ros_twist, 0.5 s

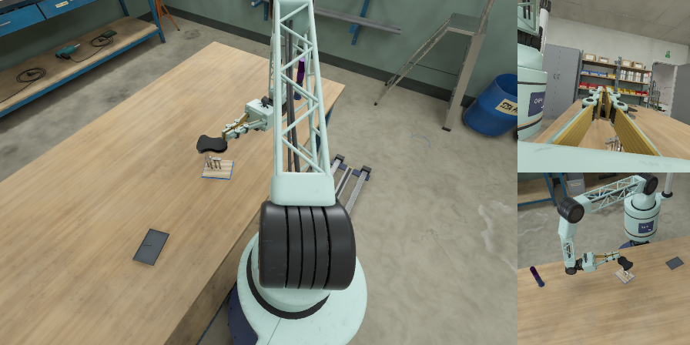R 445 -312 201, 9 97 22, 100 -9 0, 6. Base. Camera 19 149 825, 31 -49 -82, -84 -54 0

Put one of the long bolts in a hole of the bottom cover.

twist: {linear: {x: -0.002, y: -0.002, z: -0.006}, angular: {x: 0.00, y: 0.00, z: 0.00}}
gripper: {position: 0.000}
cmd_vel: {linear: {x: 0.000, y: 0.000}, angular: {z: 0.000}}
